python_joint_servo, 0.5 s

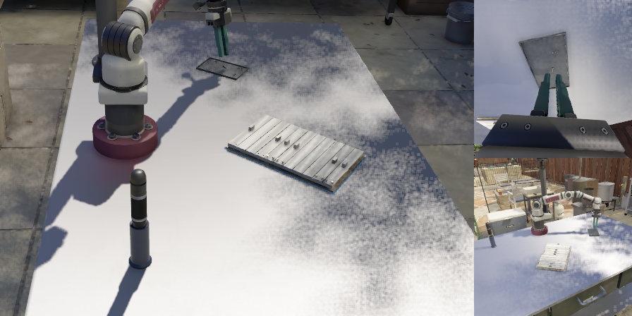R joints -62 69 43 -39 86 90, 305 454 55, 17 -18 -97, 74 67 1, 11. Camera 69 -1439 925, 13 82 -56, 99 -12 7
arm.servo_j([-1.084, 1.207, 0.748, -0.683, 1.506, 1.568])
arm.gripper.move(0.011)

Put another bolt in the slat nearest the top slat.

arm.servo_j([-1.098, 1.295, 0.672, -0.727, 1.529, 1.585])
